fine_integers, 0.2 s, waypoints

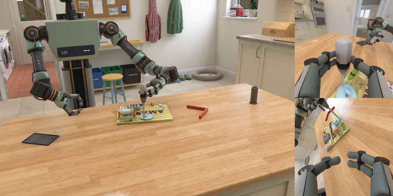R 500 -30 105, -2 82 -57, 65 -42 -63, 14, tips 0 -16 129, 12 15 131, -12 15 131. L 588 293 175, 42 -88 -24, -90 -43 0, 27, tips 0 22 144, 12 -23 146, -12 -23 146. Base. Camera 1845 -94 617, -89 29 -34, 32 95 -4
49959,-2972,10483,-20632,-7755,-3836,1364,0,-1596,12932,1152,1495,13064,-1151,1462,13096,58801,29348,17463,17365,-10992,13656,2710,0,2151,14429,1151,-2286,14646,-1151,-2251,14642,0,0,0

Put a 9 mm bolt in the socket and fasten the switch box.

49953,-3011,10488,-20623,-7754,-3840,1352,0,-1578,12969,1152,1527,13095,-1151,1474,13088,58554,29523,22506,17469,-10897,13781,1316,0,-979,12829,1152,316,13634,-1152,230,13607,-8,-18,1
